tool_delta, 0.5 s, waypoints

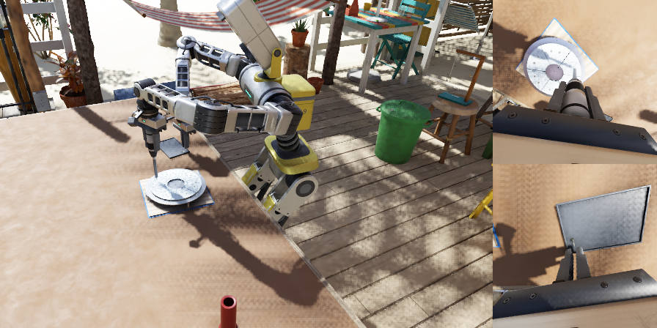R -232 837 1391, 0 100 0, -63 0 77, 7. L -300 680 1115, 0 100 0, -81 0 58, 33. Base. Camera 873, 2 55 83, 100 -4 0

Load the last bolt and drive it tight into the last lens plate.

R505501512500500501501 L495500504500500500490 B500500500
